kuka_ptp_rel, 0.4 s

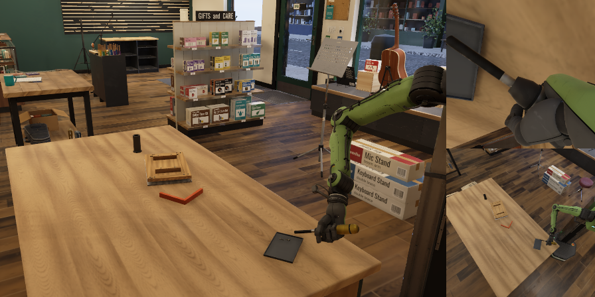R joints -43 50 110 -11 -110, 367 -374 81, 99 -12 -4, 0 35 -93, 0, tips 35 65 102, 20 39 66, 6 38 66, -10 36 59. Torso joints 746. Base. Camera 1420 -136 750, -82 -46 -34, -49 87 1

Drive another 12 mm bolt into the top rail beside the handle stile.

PTP_REL {A1 -0.55, A2 11.47, A3 -6.38, A4 17.99, A5 15.01}
SET_torso({t1 2.1})
